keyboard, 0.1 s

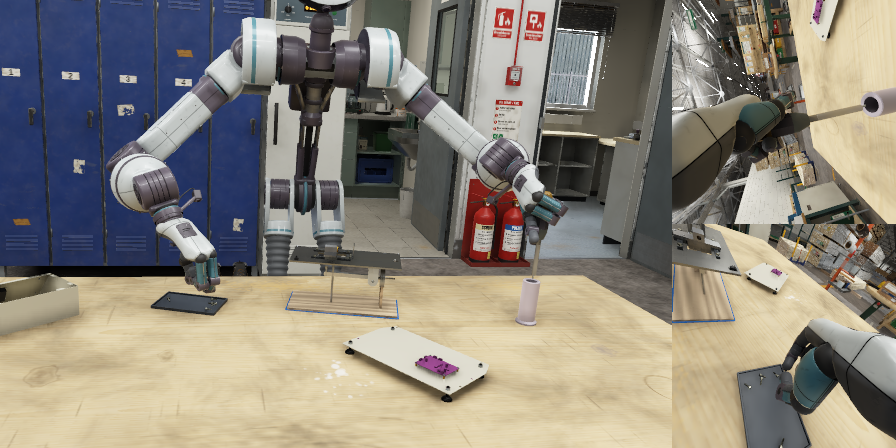R -271 486 1269, 10 99 8, 67 0 -74, 0, tips 24 46 133, 27 71 135, 9 55 93. L 541 283 1285, 81 43 -40, 42 5 91, 0, tips 85 -118 98, 31 -40 85, 7 -42 73. Base. Camera 532, 2 24 97, 100 -6 0

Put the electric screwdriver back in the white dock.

L> d1 f12
